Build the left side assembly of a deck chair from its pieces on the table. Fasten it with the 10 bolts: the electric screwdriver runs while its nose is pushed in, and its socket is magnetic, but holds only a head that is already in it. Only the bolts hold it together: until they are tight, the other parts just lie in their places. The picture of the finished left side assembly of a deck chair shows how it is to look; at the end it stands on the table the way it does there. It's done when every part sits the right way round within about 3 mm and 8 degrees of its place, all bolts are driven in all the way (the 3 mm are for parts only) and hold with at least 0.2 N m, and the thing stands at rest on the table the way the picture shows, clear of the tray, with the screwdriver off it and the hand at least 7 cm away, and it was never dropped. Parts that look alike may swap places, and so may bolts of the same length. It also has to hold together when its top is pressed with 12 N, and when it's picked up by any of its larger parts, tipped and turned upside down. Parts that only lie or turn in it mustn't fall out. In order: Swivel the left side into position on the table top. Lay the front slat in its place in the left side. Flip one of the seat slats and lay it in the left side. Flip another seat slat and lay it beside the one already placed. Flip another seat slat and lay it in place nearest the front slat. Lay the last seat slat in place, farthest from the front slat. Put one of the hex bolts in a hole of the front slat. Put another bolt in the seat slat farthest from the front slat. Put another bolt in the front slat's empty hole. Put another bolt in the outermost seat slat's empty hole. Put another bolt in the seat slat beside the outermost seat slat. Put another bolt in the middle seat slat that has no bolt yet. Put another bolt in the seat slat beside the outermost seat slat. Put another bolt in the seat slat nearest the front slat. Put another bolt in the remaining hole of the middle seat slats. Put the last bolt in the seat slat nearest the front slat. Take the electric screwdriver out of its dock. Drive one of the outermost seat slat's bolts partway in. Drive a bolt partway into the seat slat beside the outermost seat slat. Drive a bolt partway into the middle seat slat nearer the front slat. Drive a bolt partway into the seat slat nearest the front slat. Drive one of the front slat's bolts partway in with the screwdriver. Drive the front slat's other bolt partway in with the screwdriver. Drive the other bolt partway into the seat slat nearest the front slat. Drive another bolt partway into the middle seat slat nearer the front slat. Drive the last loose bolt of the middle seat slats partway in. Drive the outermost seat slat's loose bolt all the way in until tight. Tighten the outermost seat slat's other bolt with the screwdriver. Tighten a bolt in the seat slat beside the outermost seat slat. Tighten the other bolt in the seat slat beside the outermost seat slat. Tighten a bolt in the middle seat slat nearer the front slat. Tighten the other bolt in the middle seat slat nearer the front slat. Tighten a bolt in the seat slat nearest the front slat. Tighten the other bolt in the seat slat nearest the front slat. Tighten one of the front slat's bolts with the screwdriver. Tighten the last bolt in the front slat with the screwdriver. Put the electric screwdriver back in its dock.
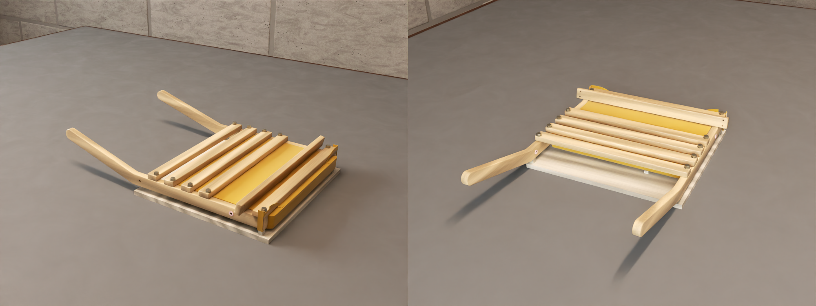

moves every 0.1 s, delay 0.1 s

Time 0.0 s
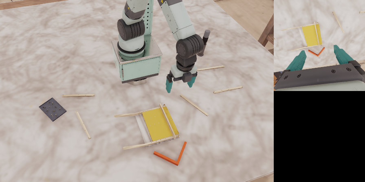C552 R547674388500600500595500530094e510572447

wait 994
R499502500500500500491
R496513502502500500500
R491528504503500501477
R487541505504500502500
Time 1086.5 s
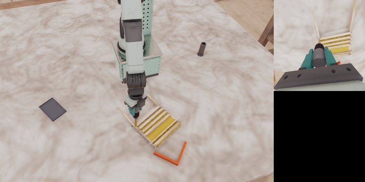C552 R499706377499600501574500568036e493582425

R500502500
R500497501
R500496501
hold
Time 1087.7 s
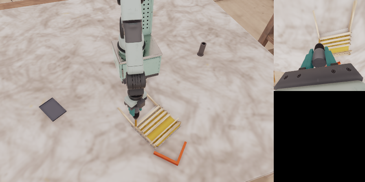C552 R499706377499600501574500568036e493582425

R500500500
R500504500
R500507499
hold
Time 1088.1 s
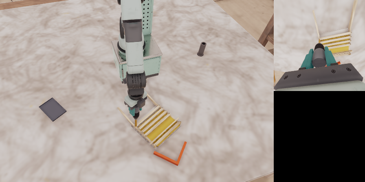C552 R499707377499600501574500568036e494582424

R500501500
R500497501
R500496501
hold
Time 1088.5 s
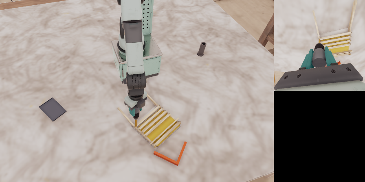C552 R499706377499600501574500568036e493582425

R500500500
R500504500
R500506500
R500505500
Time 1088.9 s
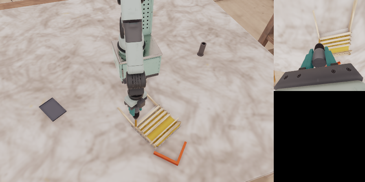C552 R499707377499600501574500568036e493582425

R500502500
R500497500
R501496501
R501498501
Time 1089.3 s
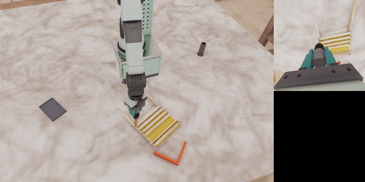C552 R499706377499600501574500568036e493582425

R500500500
R500504499
R500507500
R500506500
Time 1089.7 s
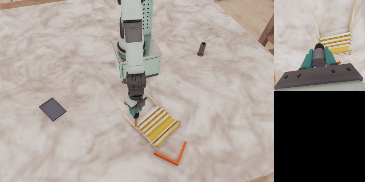C552 R499707377499600501574500568036e494582425

R500502500
R500497501
R500495501
hold
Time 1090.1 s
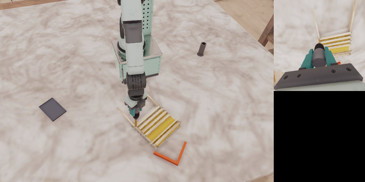C552 R499706377499600501574500568036e494582425

R500499500
hold
hold
hold
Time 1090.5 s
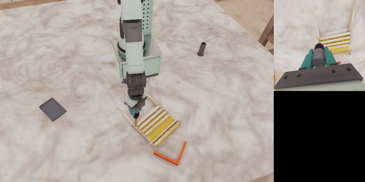C552 R499706377499600501574500568036e493582425

hold
hold
hold
hold
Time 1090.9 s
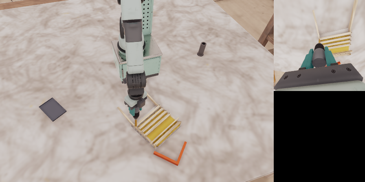C552 R499706377499600501574500568036e493582425

hold
hold
R499499499
R498503498
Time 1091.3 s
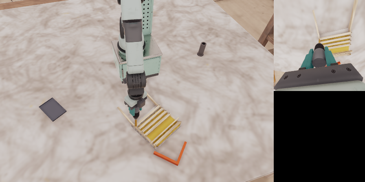C552 R499706377499600501574500568036e493582425

R498507497
R498503498
R500497500
R500496501
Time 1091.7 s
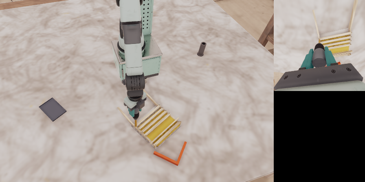C552 R498707377500600502573498568036e493583424

R500499500
R499502498
R498506497
R499504499
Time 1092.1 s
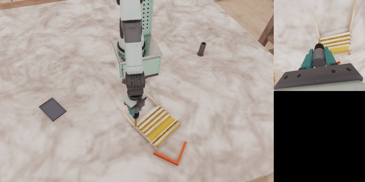C552 R498706377500600501574499568036e493582425

R501497500
R501496501
hold
R499503499
